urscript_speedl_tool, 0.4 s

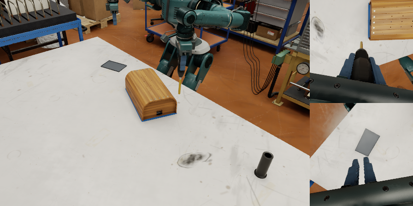R -237 539 1534, 0 100 0, 20 0 -98, 12. L 122 517 957, 0 100 1, -10 -1 100, 31. Base. Camera 1586, 1 60 80, 100 -1 0

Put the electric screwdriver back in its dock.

speedl(in_tool([0.000, 0.000, 0.000, 0.00, 0.00, 0.00]), a=5) # right
rq_move(228) # right
speedl(in_tool([-0.064, -0.186, -0.014, 0.00, 0.00, 0.00]), a=5) # left
rq_move(255) # left
set_base([0.000, 0.000, 0.000])
